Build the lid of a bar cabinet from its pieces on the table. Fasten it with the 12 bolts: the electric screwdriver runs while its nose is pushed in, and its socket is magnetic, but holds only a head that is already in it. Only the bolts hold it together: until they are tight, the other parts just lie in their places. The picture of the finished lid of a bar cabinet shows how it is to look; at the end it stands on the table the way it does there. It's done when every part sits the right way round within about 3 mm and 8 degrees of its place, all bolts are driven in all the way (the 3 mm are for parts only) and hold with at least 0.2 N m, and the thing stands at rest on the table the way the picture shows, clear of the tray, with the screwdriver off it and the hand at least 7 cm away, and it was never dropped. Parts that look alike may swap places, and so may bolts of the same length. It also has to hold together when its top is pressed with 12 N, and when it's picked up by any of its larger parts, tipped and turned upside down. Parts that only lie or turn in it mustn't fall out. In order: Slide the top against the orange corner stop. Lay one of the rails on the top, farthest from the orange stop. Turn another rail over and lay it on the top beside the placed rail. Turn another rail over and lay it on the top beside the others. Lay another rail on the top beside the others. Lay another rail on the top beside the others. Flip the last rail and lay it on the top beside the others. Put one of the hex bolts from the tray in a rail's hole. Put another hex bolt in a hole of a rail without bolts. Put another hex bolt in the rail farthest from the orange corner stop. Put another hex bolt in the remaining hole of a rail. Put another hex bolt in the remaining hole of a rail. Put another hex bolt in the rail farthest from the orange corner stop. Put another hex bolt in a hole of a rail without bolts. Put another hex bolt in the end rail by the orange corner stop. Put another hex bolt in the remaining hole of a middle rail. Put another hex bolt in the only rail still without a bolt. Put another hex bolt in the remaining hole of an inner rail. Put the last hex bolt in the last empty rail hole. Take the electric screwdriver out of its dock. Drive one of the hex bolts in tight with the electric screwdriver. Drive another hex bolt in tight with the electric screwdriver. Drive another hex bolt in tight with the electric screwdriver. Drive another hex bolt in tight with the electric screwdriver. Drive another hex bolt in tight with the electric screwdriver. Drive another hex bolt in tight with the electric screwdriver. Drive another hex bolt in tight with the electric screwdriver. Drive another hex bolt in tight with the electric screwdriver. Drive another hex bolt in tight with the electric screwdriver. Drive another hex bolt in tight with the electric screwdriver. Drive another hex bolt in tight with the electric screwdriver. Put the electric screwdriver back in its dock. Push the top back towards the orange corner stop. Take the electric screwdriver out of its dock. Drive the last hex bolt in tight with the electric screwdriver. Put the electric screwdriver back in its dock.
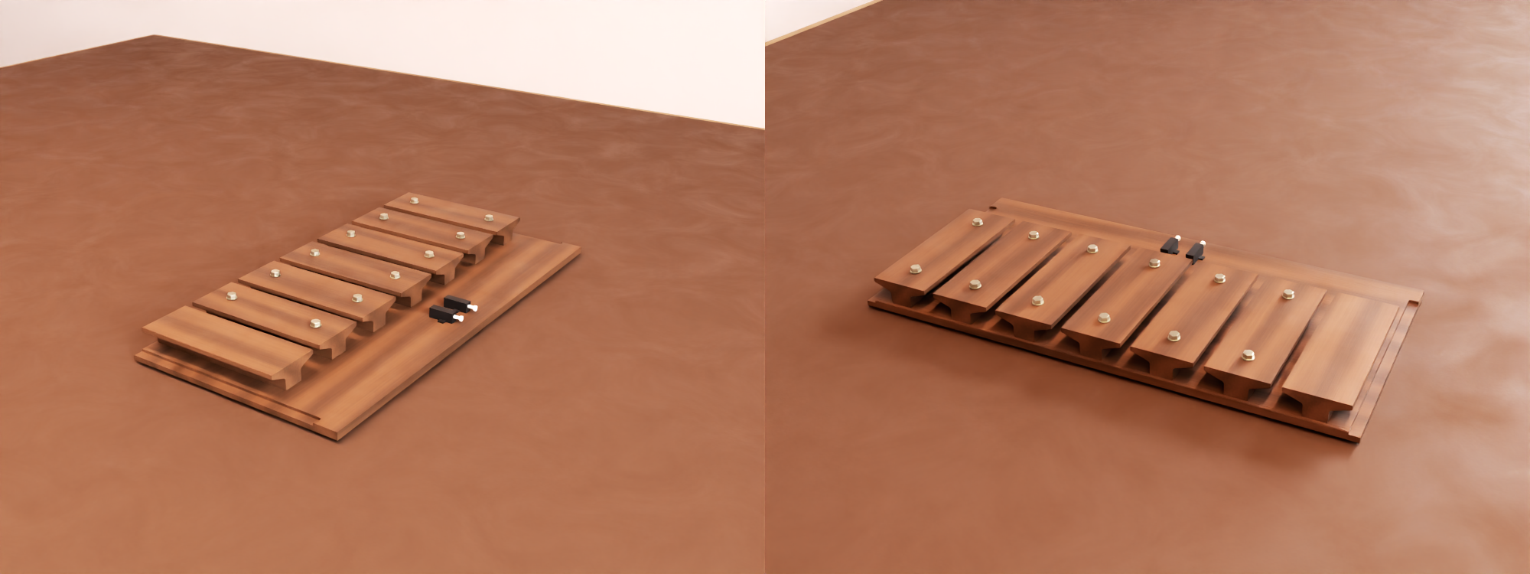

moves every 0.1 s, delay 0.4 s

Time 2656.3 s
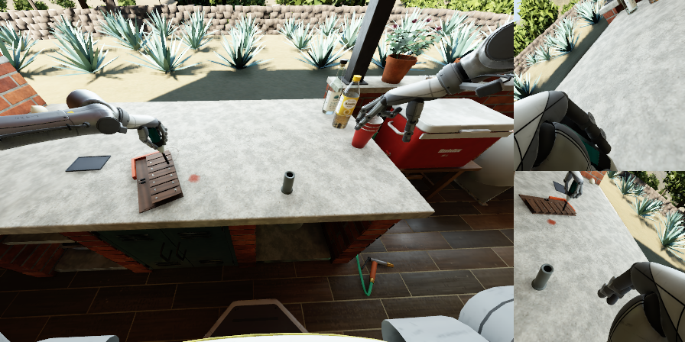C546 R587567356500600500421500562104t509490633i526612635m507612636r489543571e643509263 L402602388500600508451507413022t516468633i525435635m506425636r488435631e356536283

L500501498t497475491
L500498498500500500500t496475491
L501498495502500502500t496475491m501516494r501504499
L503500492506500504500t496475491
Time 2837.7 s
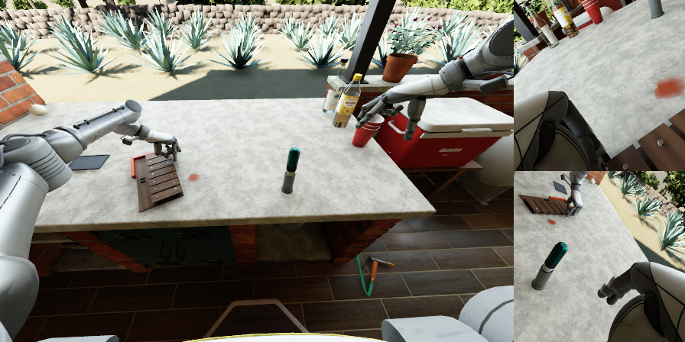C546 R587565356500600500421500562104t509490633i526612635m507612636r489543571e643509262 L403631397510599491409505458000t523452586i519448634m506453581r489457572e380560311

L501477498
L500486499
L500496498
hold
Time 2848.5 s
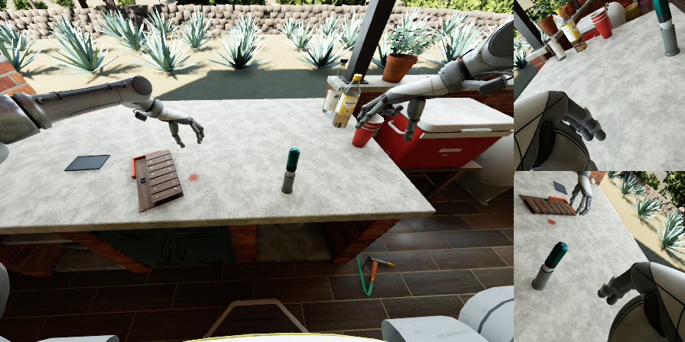C546 R587566356500600500421500561104t509490633i526612635m507612636r489543571e643510262 L433602390506599492413502450049t515472636i524413637m506402636r489397631e372539305

L544483484501496501500t498511500i501501499m500510500r500515500e515482508
L544483483500496501500t498510500i501497499m500503499r500505500
L546484482500497501500t499504500i500499500m500501500r500502500
L547485483500497501500t499505500i500495500m500496500r500496500
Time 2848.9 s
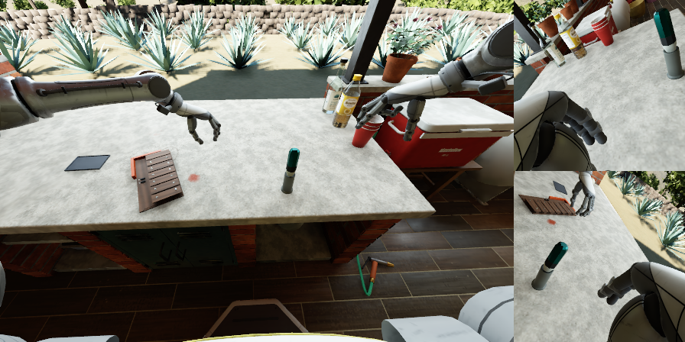C546 R587566356500600500421500561104t509490633i526612635m507612636r489543571e643510262 L450595384505600492415500447040t515469634i524418636m506408636r489403631e375531306

L546486484500496501500t500501500i500499500m500499500r500499500e526485514
L546487484500496501500t499504500i500496500m500496500r500496500
L546489483500497501500t499505500i500495500m500495500r500495500
L546489483501497501500e531489514
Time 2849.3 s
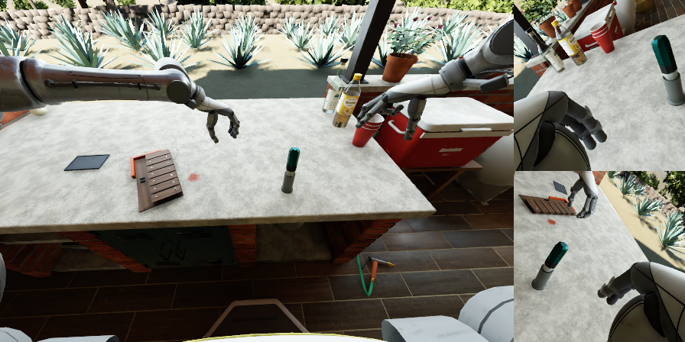C546 R587565356500600500421500562104t509490633i526612635m507612636r489543571e643509262 L473586377503600492419498442050t513482634i525416635m506416635r489416631e382522310

L546488484501496501500
L546488485500496501500
L546489485500497500500e539490511
L546488485501497501500
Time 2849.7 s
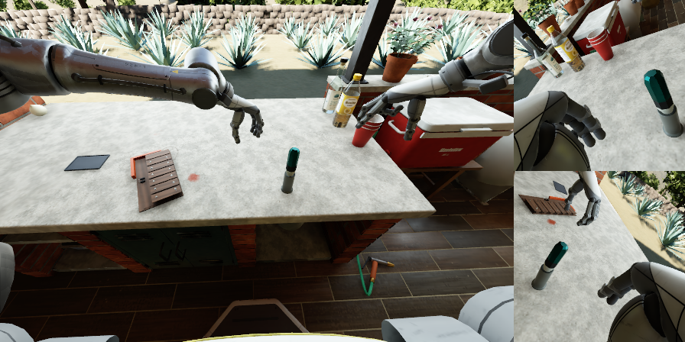C546 R587565356500600500421500562104t509490633i526612635m507612636r489543571e643509262 L491582371501600492422496438059t513486634i525412635m506411635r489411631e394516316

L545488485501496501500
L539496487
L528507490500498500500
L515511494
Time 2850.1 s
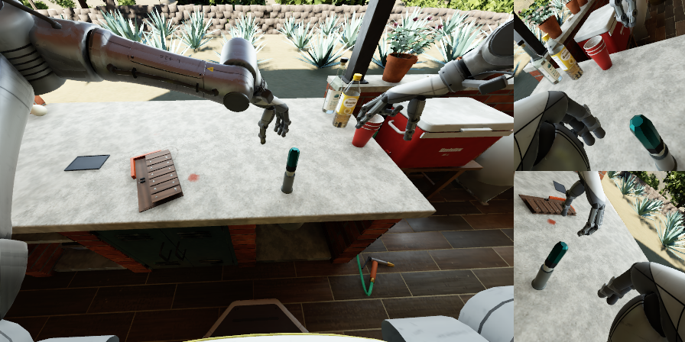C546 R587566356500600500421500562104t509490633i526612635m507612636r489543571e643509262 L512578365500600492425495434063t512489634i525410635m506409635r489409631e410511321

L504511497
L499507498
hold
L499499499
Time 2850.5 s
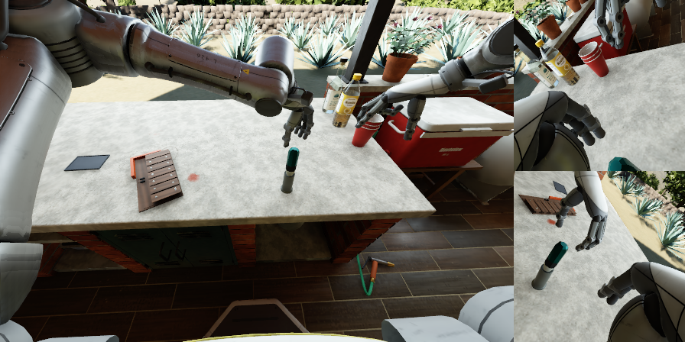C546 R587565356500600500421500562104t509490633i526612635m507612636r489543571e642509263 L529576360498600492429494430063t512489634i525410635m506409635r489409631e424509325

hold
hold
hold
hold
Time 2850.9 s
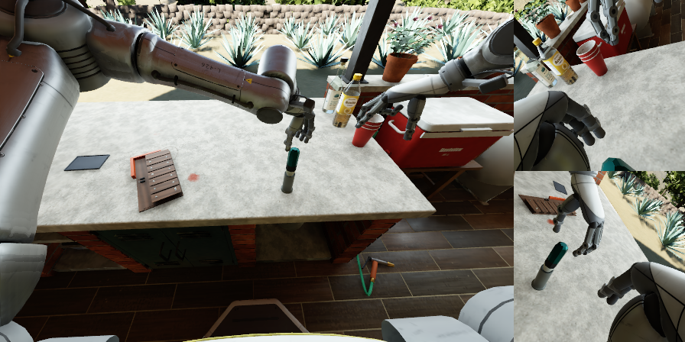C546 R587565356500600500421500561104t509490633i526612635m507612636r489543571e642509262 L530580359499600493429494430063t512489634i525410635m506409635r489409631e426511325

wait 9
L499500499
L499503498
L498508497
L498516497e503507504
L498524497
L499530497500500500500
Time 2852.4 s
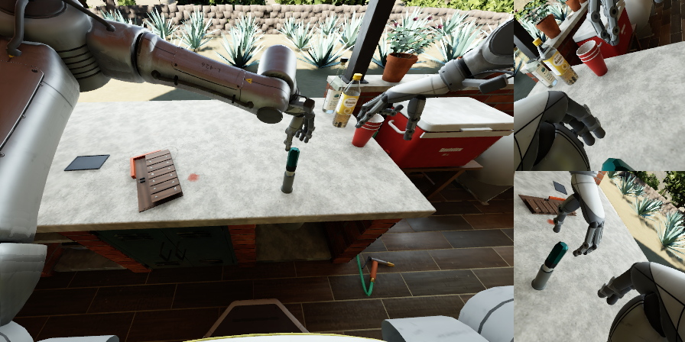C546 R587565356500600500421500562104t509490633i526612635m507612636r489543571e642509262 L530580359499600493429494430063t512489634i525410635m506409635r489409631e426511326

L499533497
L500531497
L499528496
L498520496
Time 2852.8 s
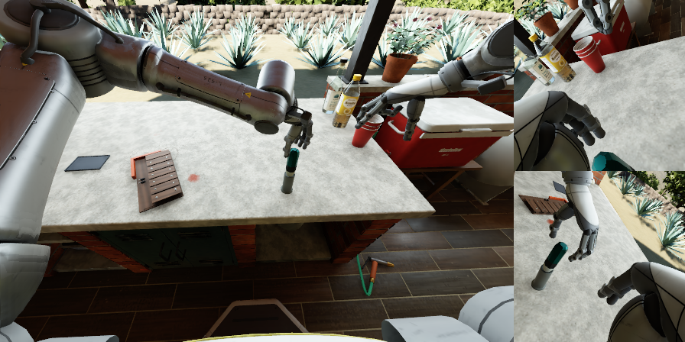C546 R587566356500600500421500562104t509490633i526612635m507612636r489543571e642509263 L530587359499600493429494430063t512489634i525410635m506409635r489409631e426515327

L498512497
L498505498
hold
L499499499
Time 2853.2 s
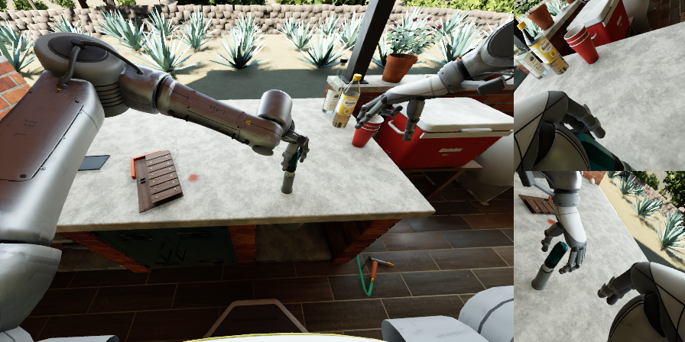C546 R587566356500600500421500562104t509490633i526612635m507612636r489543571e642509262 L530601357498600492429493430063t512489634i525410635m506409635r489409631e426525330

Lt500497500i500501500m500501500r500501500
Lt501494500i500505500m500505500r500505500
Lt501491500i500508500m500508500r500508500
Lt502490500i500510500m500510500r500510500
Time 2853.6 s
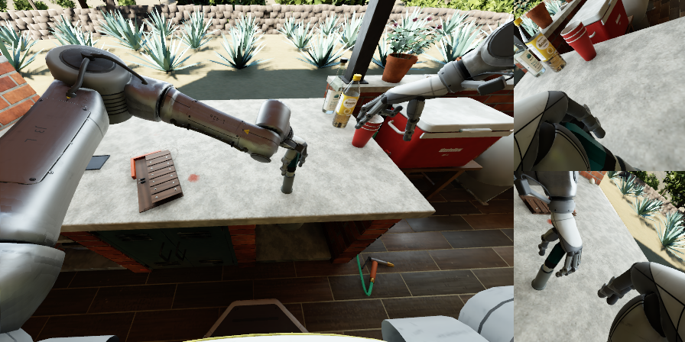C546 R587566356500600500421500562104t509490633i526612635m507612636r489543571e642510262 L530605357498600493429494430063t512489634i525410635m506409635r489409631e426528330

Lt502490500i500511500m500511500r500510500
Lt501491500i500511500m500511500r500511500
Lt501491500i500511500m500511500r500511500
Lt501491500m500510500r500511500
Lt499503500i500505500m500500499r500505500
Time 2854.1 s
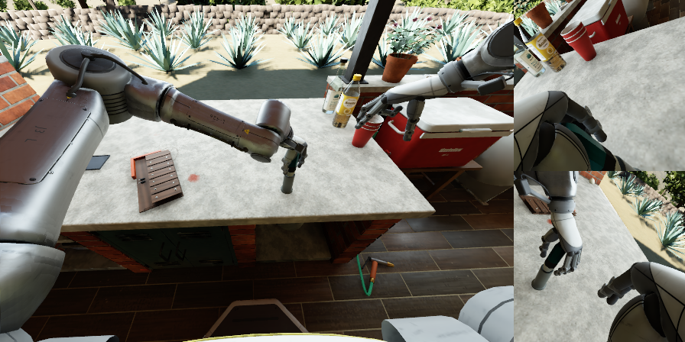C546 R587566356500600500421500562104t509490633i526612635m507612636r489543571e642509262 L530605357498600493429494430046t514480634i525418635m506417635r489417632e426528330

Lt501491498i499505499m500504498r500504500
Lt502480494i499510497m500507497
Lt503470490i498514495m500510497
Lt503471490i498514494
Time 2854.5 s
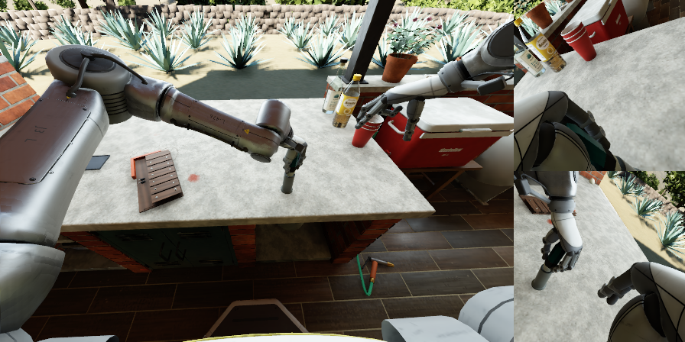C546 R587566356500600500421500562104t509490633i526612635m507612636r489543571e642509262 L530605357498600493429494430028t515473635i525430636m506428637r489431632e426528330

Lt503472490i498516494m500512496r500502500
Lt503472491
Lt503472491
Lt503472491
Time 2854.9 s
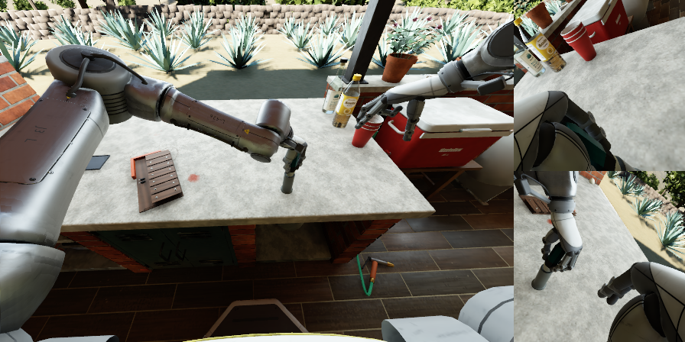C546 R587566356500600500421500562104t509490633i526612635m507612636r489543571e642509262 L530605357498600493429494430026t515471634i525431636m506427636r489435632e426528330

Lt503472491
Lt503472491
Lt503472491
Lt503472491
Lt503472491
Lt503472491
Lt503472491
Lt503472491
Lt503472491
Lt503472491
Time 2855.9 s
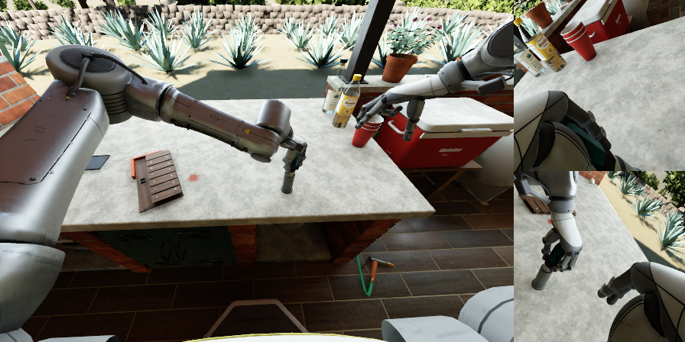C546 R587566356500600500421500562104t509490633i526612635m507612636r489543571e642509262 L530605357498600493429494430025t515471634i526432635m507427636r489437632e426528330

Lt503472490
Lt503472490
Lt503472491
L499498499t503472491
L499493499t503472491e503493499
L500486499t503472491
L500474498t503472490m500513495
L498462498t503472490
L496453499t503472490
L491451499500499500500t503472490e494467488
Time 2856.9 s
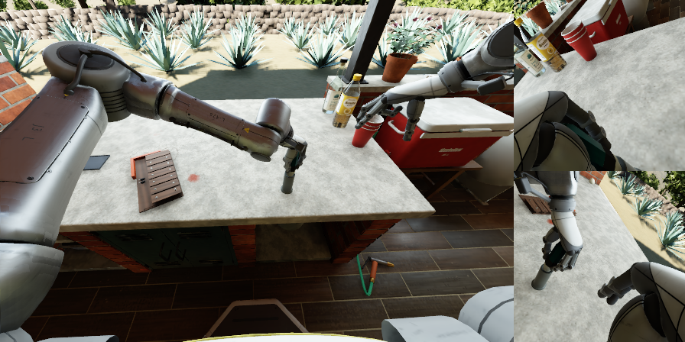C546 R587566356500600500421500562104t509490633i526612635m507612636r489543571e642510262 L529603357498600492429493430025t515470634i526431635m507427636r489437632e426526330

L477459498500498500500t503472490
L461472498500497500500t503472490
L450485498501496500500t503473490
L445495498501496500500t503473490e456496483
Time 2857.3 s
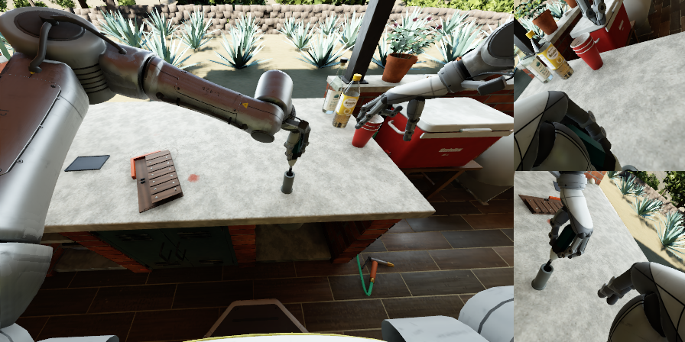C546 R587566356500600500421500561104t509490633i526612635m507612636r489543571e642509262 L529587357499600493429494430025t515470634i526432635m507427636r489437632e425517327

L445500498500496501500t503473490
L446501497500496501500t503473491
L445502496501496501500t504473491
L444504495501496501500t504473491e457504473
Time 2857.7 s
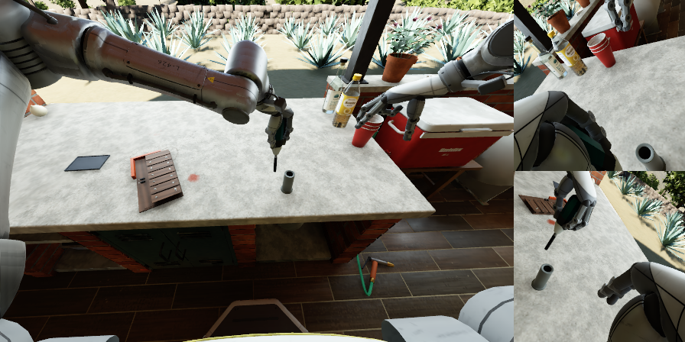C546 R587566356500600500421500561104t509490633i526612635m507612636r489543571e642509262 L512577357499600494433495426025t515470634i526432635m507427636r489437632e411508321

L445505496501496500500t504473491
L446506497500496500500t504473491
L446507497500496501500t504473491e466505469
L447506497501496501500t504473491
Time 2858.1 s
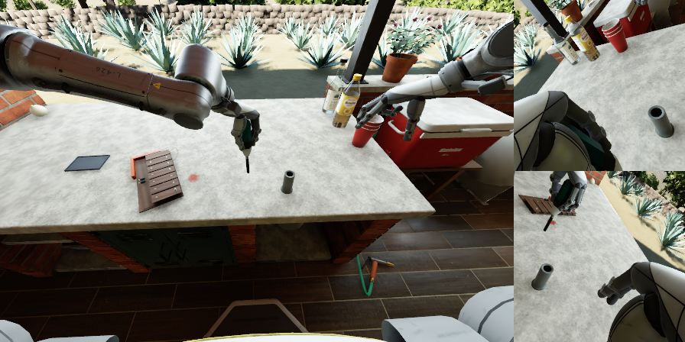C546 R587566356500600500421500561104t509490633i526612635m507612636r489543571e643509262 L488578356499600495437496422025t515470634i526432635m507427636r489437632e391509311

L447505498501496500500t504473491
L447507498500496500500t504473491
L448508497500496501500t504473491e476505467
L449508496501496501500t504473491
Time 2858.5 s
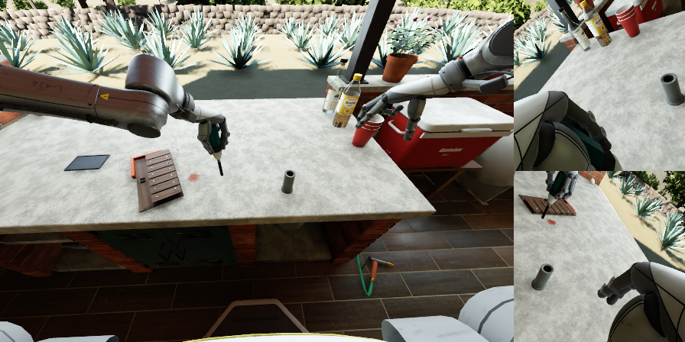C546 R587565356500600500421500561104t509490633i526612635m507612636r489543571e643509262 L465581355500600497442497419025t515470634i526432635m507427636r489437632e374511297

L449509495501496500500t504473491m499514495
L452510495501497500500t504473491
L462514497501497501500t504473491
L474517498t504473491e495505489
